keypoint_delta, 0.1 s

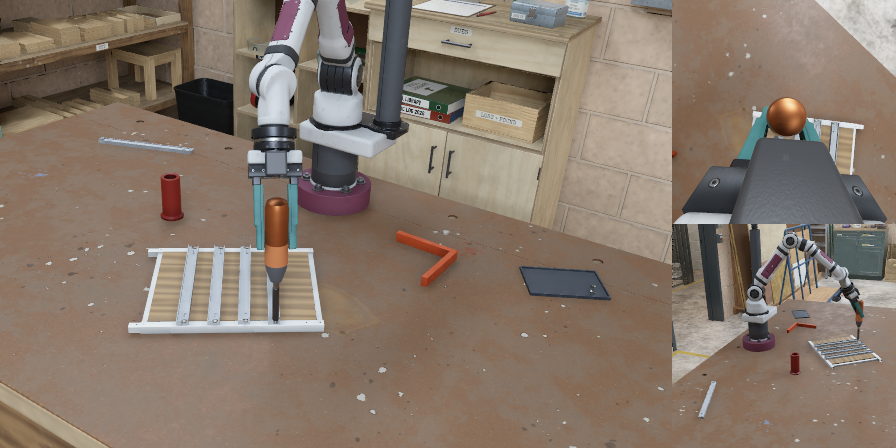R -59 526 951, 8 88 -47, -99 1 -14, 37. Camera 690, 3 46 89, 100 -6 0

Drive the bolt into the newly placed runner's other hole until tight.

R501501502462500496535500507
